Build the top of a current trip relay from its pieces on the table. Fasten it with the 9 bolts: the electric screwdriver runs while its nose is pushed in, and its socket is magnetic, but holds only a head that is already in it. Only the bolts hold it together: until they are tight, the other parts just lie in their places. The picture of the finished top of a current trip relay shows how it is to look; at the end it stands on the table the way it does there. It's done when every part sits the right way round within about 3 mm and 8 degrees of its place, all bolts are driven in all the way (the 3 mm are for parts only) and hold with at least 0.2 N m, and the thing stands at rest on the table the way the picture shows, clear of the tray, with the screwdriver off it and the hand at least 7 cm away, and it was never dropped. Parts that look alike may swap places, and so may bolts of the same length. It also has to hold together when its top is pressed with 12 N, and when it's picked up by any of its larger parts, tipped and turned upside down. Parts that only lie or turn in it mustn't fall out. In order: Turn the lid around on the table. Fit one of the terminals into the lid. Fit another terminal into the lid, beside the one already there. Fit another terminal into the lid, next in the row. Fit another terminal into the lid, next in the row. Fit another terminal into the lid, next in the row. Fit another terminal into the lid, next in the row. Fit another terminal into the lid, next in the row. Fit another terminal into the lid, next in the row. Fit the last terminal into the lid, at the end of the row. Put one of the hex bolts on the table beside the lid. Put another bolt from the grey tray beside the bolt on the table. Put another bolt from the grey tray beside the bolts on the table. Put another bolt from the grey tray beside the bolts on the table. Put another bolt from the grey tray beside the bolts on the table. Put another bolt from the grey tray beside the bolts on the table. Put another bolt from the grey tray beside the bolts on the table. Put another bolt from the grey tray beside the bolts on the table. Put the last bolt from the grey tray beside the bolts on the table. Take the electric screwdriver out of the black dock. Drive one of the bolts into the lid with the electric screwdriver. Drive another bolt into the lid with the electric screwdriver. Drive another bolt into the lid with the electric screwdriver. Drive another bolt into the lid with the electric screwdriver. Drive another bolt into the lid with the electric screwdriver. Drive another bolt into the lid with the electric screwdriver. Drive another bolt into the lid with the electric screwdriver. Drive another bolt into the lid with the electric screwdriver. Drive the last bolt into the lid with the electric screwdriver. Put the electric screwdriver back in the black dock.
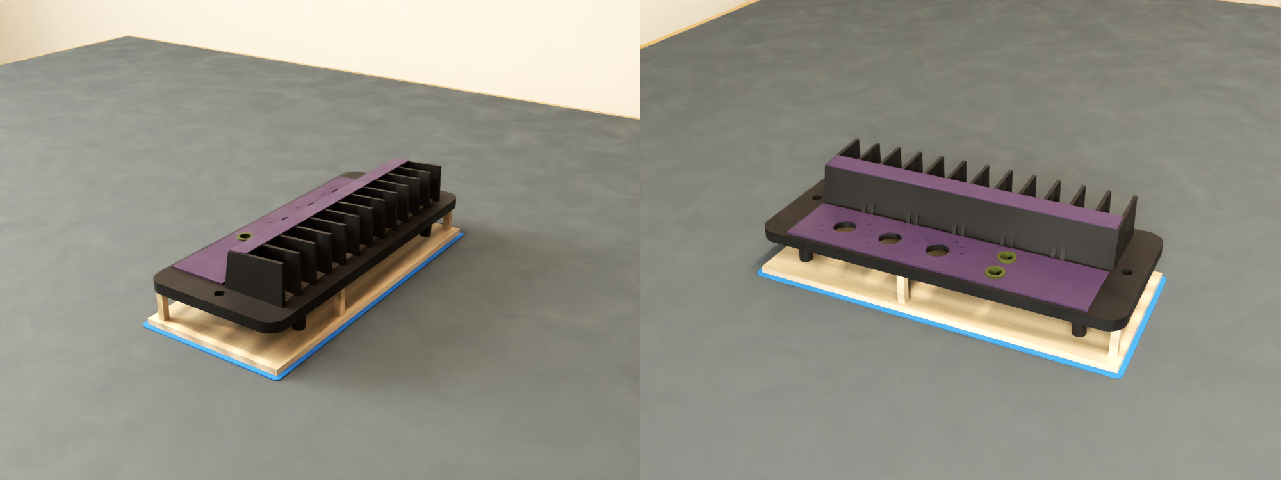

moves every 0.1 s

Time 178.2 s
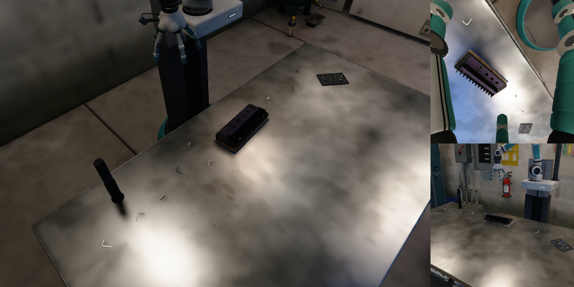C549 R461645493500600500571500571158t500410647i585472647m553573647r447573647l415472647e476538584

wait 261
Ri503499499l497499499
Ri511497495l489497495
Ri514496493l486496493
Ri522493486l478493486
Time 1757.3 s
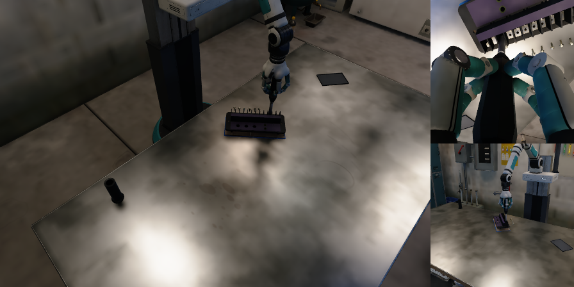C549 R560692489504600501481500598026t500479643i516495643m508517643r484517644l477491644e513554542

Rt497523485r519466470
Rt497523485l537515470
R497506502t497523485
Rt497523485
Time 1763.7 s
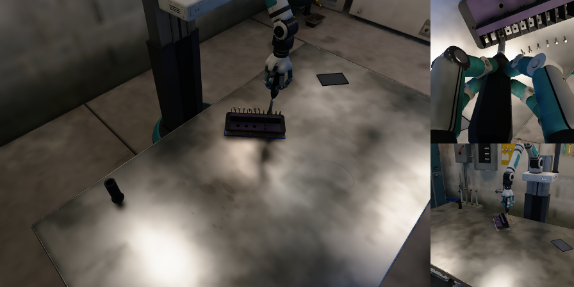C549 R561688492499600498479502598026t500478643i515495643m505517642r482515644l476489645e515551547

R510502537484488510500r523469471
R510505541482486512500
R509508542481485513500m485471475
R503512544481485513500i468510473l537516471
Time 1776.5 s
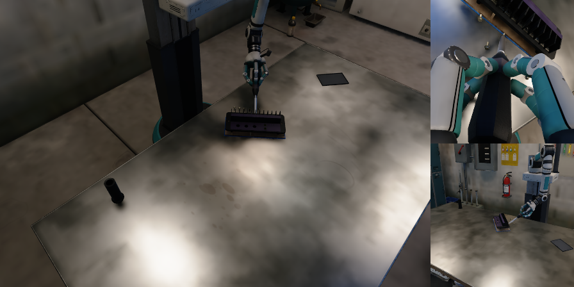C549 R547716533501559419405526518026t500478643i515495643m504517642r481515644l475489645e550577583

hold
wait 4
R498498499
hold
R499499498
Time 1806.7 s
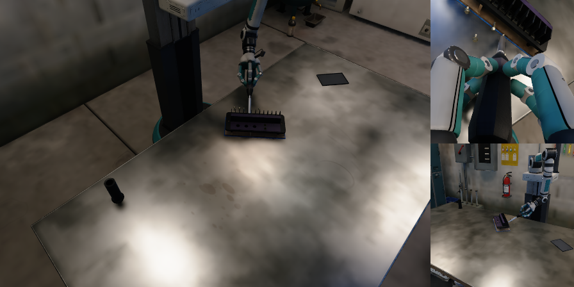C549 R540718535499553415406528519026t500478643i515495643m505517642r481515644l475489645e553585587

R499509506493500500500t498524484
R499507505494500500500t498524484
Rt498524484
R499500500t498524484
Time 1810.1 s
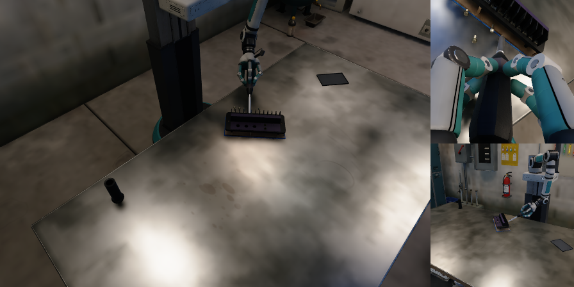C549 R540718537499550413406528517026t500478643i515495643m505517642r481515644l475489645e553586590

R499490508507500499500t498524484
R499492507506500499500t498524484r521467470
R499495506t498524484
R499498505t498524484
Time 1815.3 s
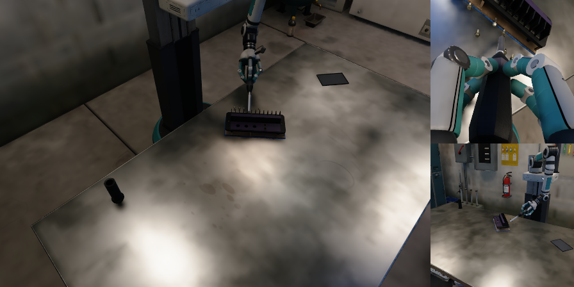C549 R540715539498557418406526521026t500478643i515495643m505517642r481515644l475489645e551579588

R499499489t497524484r521466469
R499499493t497524484
R499499496t497524484
R499499497t497524484r520467470
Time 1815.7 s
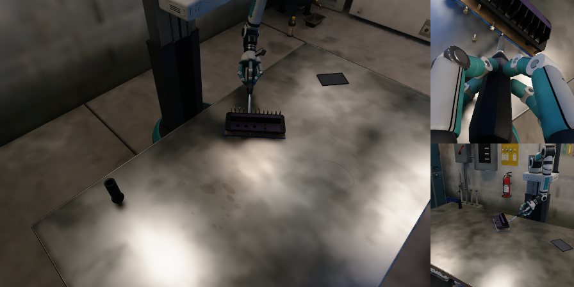C549 R540716534497557418406526522026t500478643i515495643m505517642r481515644l475489645e551578584

Rt497524484
Rt497524484
R498498500t497524484r521466469
Rt497524484l537517469
R499498500500500500500t497524484
Rt497524484r520467470
R499499500t497524484
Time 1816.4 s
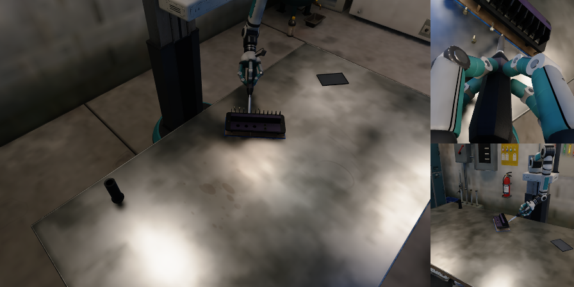C549 R540716534497557418406526522026t500478643i515495643m505517642r481515644l475489645e550578584

R499500500t497524484
R499500499t497524484r521466469
R499500499t497524484
R499500499t497524484r520466470
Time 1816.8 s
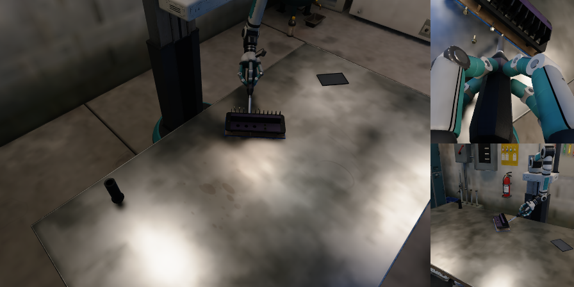C549 R540716533497557418406526522026t500478643i515495643m505517642r481515644l475489645e551579583

R499500498t497524484r520467470
Rt497524484
R498500498t497524484
Rt497524484
Rt497524484
Rt497524484
Rt497524484
Rt497524484
Rt497524484
Rt497524484
Rt497524484
Rt497524484
Rt497524484
Rt497524484
Rt497524484
Rt497524484
Rt497524484
R498500498t497524484i473509478
Rt497524484
Rt497524484
Rt497524485r520467471
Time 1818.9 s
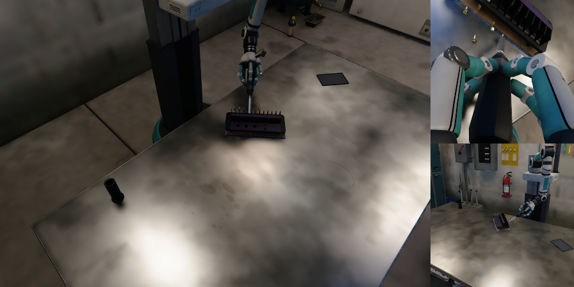C549 R540716533497558418406526521026t500478643i514495643m505517642r481515644l475489645e551579583

Rt497524485
Rt497524485l537518470
Rt497524484m490474480
Rt497524484i473508478r520467470
Rt497524484
Rt497524485
Rt497524485r520467471
Rt497524485
Rt497524485
Rt497524484r520467470
Rt497524484
Rt497524484
Rt497524485
Rt497524485r520467471
Rt497524485
Rt497524484
Rt497524484r520467470
Rt497524484
Rt497524485i473508479
Rt497524485r520467471
Rt497524485
Rt497524484
Rt497524484r520467470
Rt497524484
Rt497524485
Rt497524485
Rt497524485
Rt497524485
Rt497524485
Rt497524485
Rt497524484m489475480
Rt497524484
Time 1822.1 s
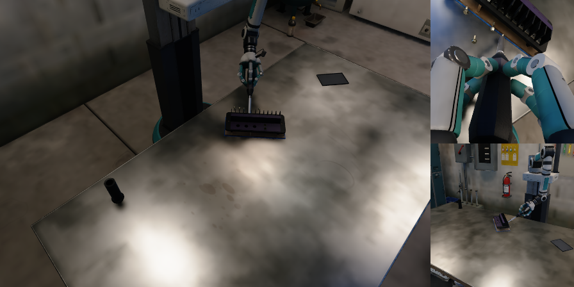C549 R540716533497558418406526521026t500478643i514495643m504517642r481515644l475489645e551579583

Rt497524484
Rt497524484r520467471
Rt497524484
R498500499t497524484
R498500501t497524485
R498502503498500500500t497524485
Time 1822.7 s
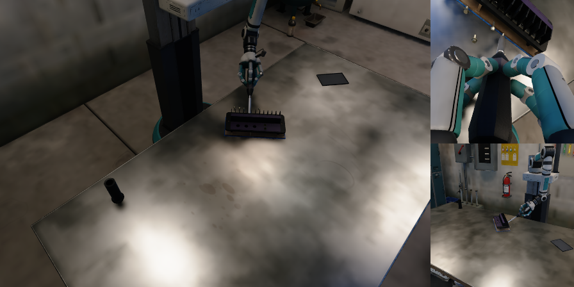C549 R540717534497558418406526521026t500478643i514495643m504517642r481515644l475489645e551579583

R498504505496500501500t497524484m490474480r521467470
R498507506494500501500t497524484
R498511506492500501500t497524485
R499512507491500500500t497524485
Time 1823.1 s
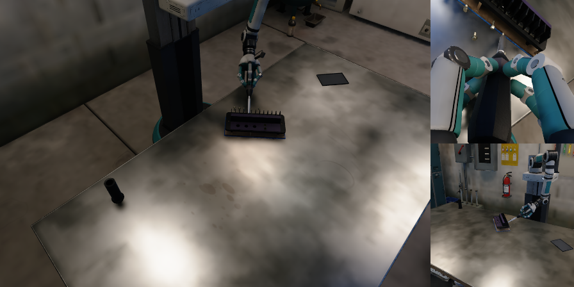C549 R540721536497549413406527519026t500478643i514495643m504517642r481515644l475489645e554587589

R500510506492500500500t497524485
R499506503t497524484r521466469l538518469
R499501501499500500500t497524484
Rt497524484
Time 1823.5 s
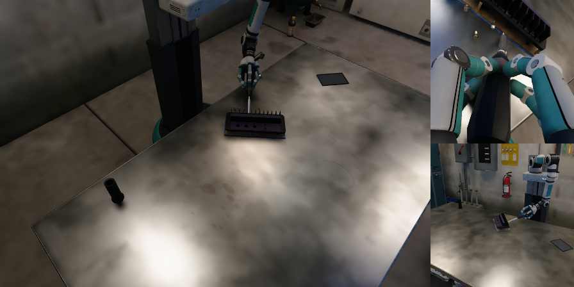C549 R540723537497544410406528517026t500478643i514495643m504517642r481515644l475489645e555594593

Rt497524484r521467470
Rt497524484l537518469
Rt497524484
Rt497524484r521466469l538518469
Rt497524484
Rt497524484
Rt497524484r521467470
Rt497524484
Rt497524484
Rt497524484r521466469
Rt497524484
Rt497524484
Rt497524484r521467470
Rt497524484i473507479
Rt497524484
Rt497524484r521466469
Rt497524484
Rt497524484l537519469
Rt497524484
Rt497524484m490474481
Rt497524484r521467470
Rt497524484
Rt497524484
Rt497524484r521466469
Rt497524484
Rt497524484
Rt497524484r521467470
Rt497524484
Rt497524484
Rt497524484r521466469
Rt497524484
Rt497524484
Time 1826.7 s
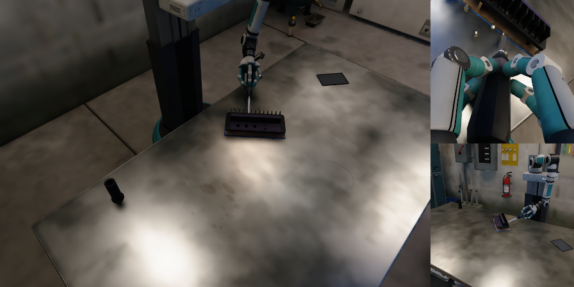C549 R540723537497544410406528517026t500478643i514495643m504517642r481515645l475489645e555594593

Rt497524485r521467470
Rt497524484
Rt497524484
Rt497524484r521466469
Rt497524484
Rt497524484
Rt497524484r521467470l538518469
Rt497524484
Rt497524484r521466469
Rt497524484
Rt497524484
R499499499t497524484
Rt497524484
R499499498t497524484i474508480r521467470
Rt497524484
R499499497t497524484
R499499496t497524484
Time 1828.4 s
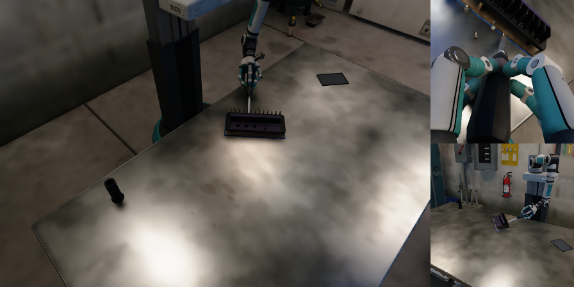C549 R540723537497544410406528517026t500478643i514495643m504517642r481515644l475489645e555594592

R498499496t497524484m491474481
Rt497524484
R498499497t497524484
Rt497524484
Rt497524484
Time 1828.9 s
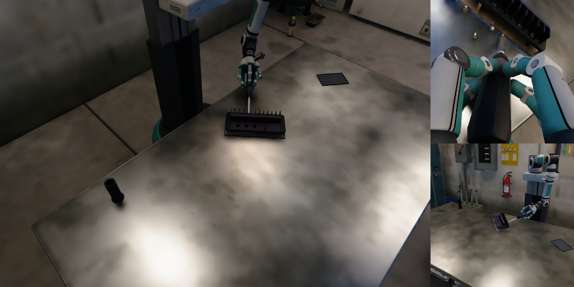C549 R540722536497544410406528517026t500478643i514495643m504517642r481515644l475489645e555594591

Rt497524484l537518469
Rt497524484
Rt497524484
Rt497524484
Rt497524484
Rt497524484
Rt497524484
Rt497524484
Rt497524484
Rt497524484
Rt497524484
Rt497524484
Rt497524484
Rt497524484
Rt497524484
Rt497524484
Rt497524484
Rt497524484
Rt497524484i474507480
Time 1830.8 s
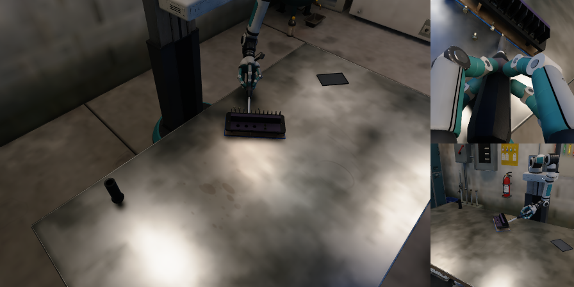C549 R540722536497544410406528517026t500478643i514495643m504517642r481515644l475489645e555594591

Rt497524484
Rt497524484
Rt497524484
Rt497524484
Rt497524484
Rt497524484
Rt497524484
Rt497524484
Rt497524484
Rt497524484
Rt497524484
Rt497524484
Rt497524484l538518468
Rt497524483
Rt497524484
Rt497524484l537518469
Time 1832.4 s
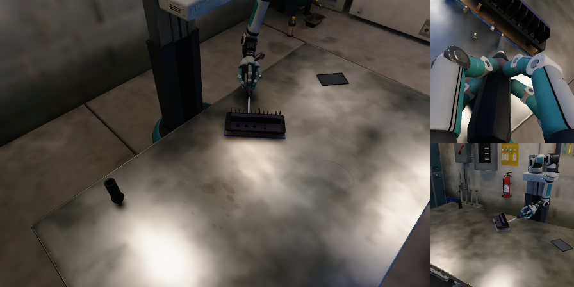C549 R540722536497544410406528517026t500478643i514495643m504517642r481515644l475489645e555594591

Rt497524484
Rt497524484
Rt497524484l538518468
Rt497524484
Rt497524484
Rt497524484
Rt497524484
Rt497524484
Rt497524484
R499498498t497524484
R499498497t497524484
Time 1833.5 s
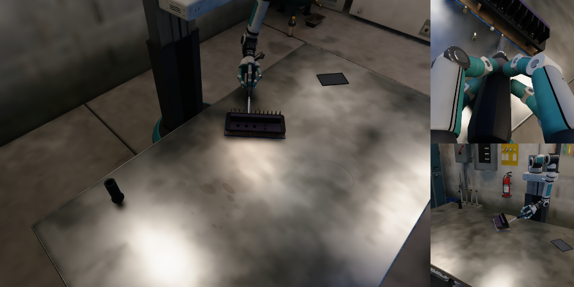C549 R540722536497545411406528517026t500478643i514495643m504517642r481515644l475489645e555593591

R499498497t497524484
R499497497t497524484
R499497496t497524484
Rt497524484
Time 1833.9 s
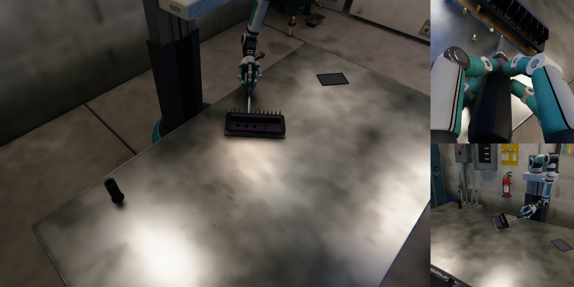C549 R540721536497545411406528517026t500478643i514495643m504517642r481515644l475489645e555592591

Rt497524484r520467471
Rt497524484i474508480l537518469
Rt497524484
Rt497524484
Rt497524484
Rt497524484
Rt497524484
Rt497524484
Rt497524484
Rt497524484
Rt497524484
Rt497524484
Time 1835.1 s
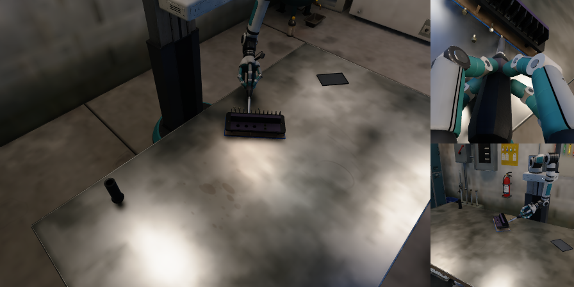C549 R540721536497545411406528517026t500478643i514495643m504517642r481515644l475489645e555592591

Rt497524484
Rt497524484
Rt497524484
Rt497524484
Rt497524484
Rt497524484
Rt497524484
Rt497524484
Rt497524484
Rt497524484
Rt497524484
Rt497524484
Rt497524484
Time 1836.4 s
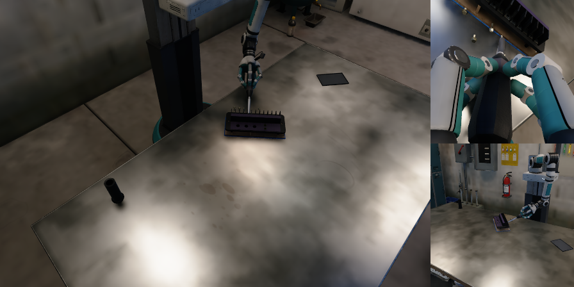C549 R540721536497545411406528517026t500478643i514495643m504517642r481515644l475489645e555592591

Rt497524484
Rt497524484
Rt497524484
Rt497524484
Rt497524484
Rt497524484
Rt497524484
Rt497524484i474507480
Rt497524484
Rt497524484
Rt497524484
Rt497524484
Rt497524484
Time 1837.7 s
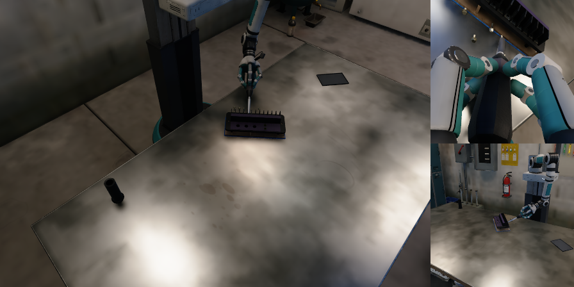C549 R540721536497545411406528517026t500478643i514495643m504517642r481515644l475489645e555592591

Rt497524484
Rt497524484
Rt497524484
Rt497524484
Rt497524484
Rt497524484
R498499498t497524484
R498498498501500500500t497524484
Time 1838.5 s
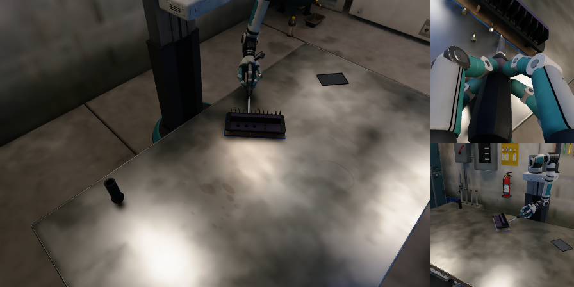C549 R540721536497545411406528517026t500478643i514495643m504517642r481515644l475489645e555592591

R499497499503500500500t497524484
R499496500503500499500t497524484r521467471
R498496500502500499500t497524483r521467470
R498498501t497524483l538518468
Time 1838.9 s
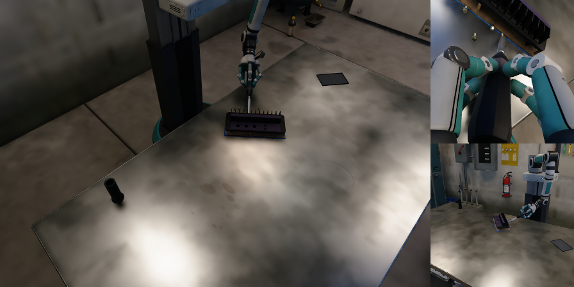C549 R540720536497549413406528519026t500478643i514495643m504517642r481515644l475489645e554589590

R499499502t497524484
R500499502t497524484
Rt497524484
Rt497524484
Rt497524484
Rt497524484
Rt497524484
Rt497524484
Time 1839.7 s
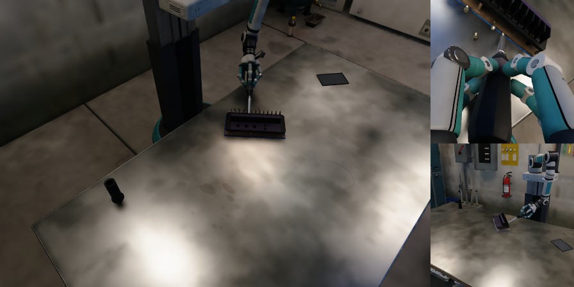C549 R540720536497549413406528519026t500478643i514495643m504517642r481515644l475489645e554589590

Rt497524484
R499500500t497524484
Rt497524484
Rt497524484
Rt497524484
Rt497524484
Rt497524484
Rt497524484
Rt497524484
Rt497524484
Rt497524484
Rt497524484i474508481r521466469
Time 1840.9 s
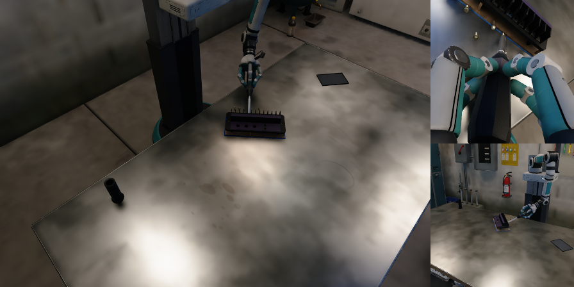C549 R540721536497549413406528519026t500478643i514495643m504517642r481515644l475489645e554589590

Rt497524484
Rt497524484
Rt497524484r521467470
Rt497524484
Rt497524484
Rt497524484r521466469
Rt497524484
Rt497524484
Rt497524484r521467470
Rt497524484
Rt497524484
Rt497524484r521466469
Rt497524484
Rt497524484m490475481
Rt497524484r521467470
Rt497524484
Rt497524484
Rt497524484
Rt497524484
Rt497524484
Rt497524484
Rt497524484r521466469
Rt497524484
Rt497524484
Rt497524484r521467470
Rt497524484
Rt497524484
Rt497524484r521466469
Rt497524484
Rt497524484
Rt497524484r521467470
Rt497524484
Rt497524484
Rt497524484r521466469
Rt497524484
Rt497524484
R499497501501500500500t497524484r521467470
R499494502502500500500t497524484
R498491502503500500500t497524484
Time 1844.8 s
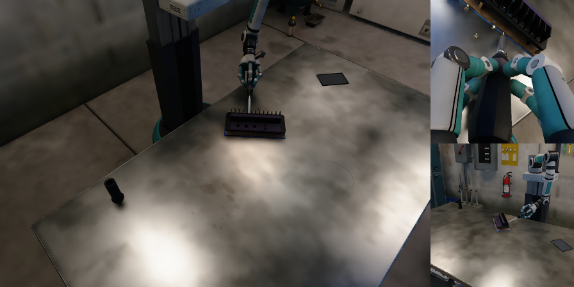C549 R540720537497550413406527519026t500478643i515495643m504517642r481515644l475489645e554588590

R498489504503500500500t497524484r521467469
R498488505504500499500t497524484
R499489506505500499500t497524484
R499492504t497524484
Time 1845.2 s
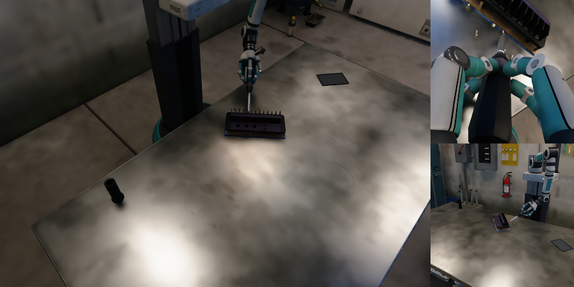C549 R540716538497554416406527520026t500478643i515495643m504517642r481515644l475489645e552580590

R499495503502500500500t497524484
R499497503t497524484
Rt497524484
Rt497524484
